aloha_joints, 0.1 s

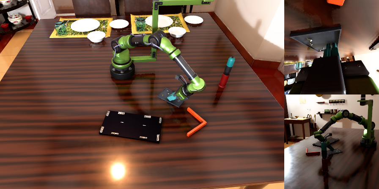R joints -44 59 3 67 -44 114 -42, 297 279 21, -39 -51 -77, 80 -60 0, 6. Camera 1111 41 865, -71 6 -70, 9 100 0
[-0.770, 1.035, 0.047, 1.174, -0.770, 1.997, -0.739, 0.07]

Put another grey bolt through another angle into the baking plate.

[-0.773, 1.034, 0.046, 1.179, -0.767, 1.987, -0.728, 0.06]
